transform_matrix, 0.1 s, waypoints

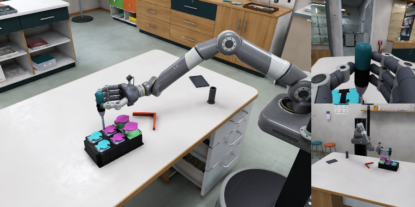R 701 629 240, 31 95 0, 95 -31 0, 30, tips 0 -29 175, 30 24 178, 0 24 178, -30 24 178. Base. Camera -129 1197 915, 55 -61 -57, -74 -67 1
matrix: -0.002 0.952 0.306 0.701 0.001 -0.306 0.952 0.629 1.000 0.002 0.000 0.240; gripper: 0.030; thumb: 0.000 -0.029 0.175; index: 0.030 0.024 0.178; middle: 0.000 0.024 0.178; ring: -0.030 0.024 0.178
base: 0.000 0.000 0.000

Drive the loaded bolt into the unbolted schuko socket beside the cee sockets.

matrix: -0.004 0.952 0.305 0.701 0.003 -0.305 0.952 0.629 1.000 0.004 -0.002 0.240; gripper: 0.015; thumb: 0.000 -0.004 0.166; index: 0.030 0.011 0.174; middle: 0.000 0.010 0.173; ring: -0.030 0.010 0.173
